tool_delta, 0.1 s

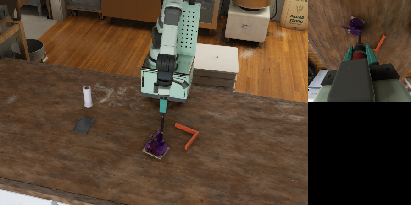R 68 980 1303, -1 100 -1, 7 1 100, 37. Camera 1228, 2 59 81, 100 -3 0

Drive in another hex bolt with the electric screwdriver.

R500501503500500500463
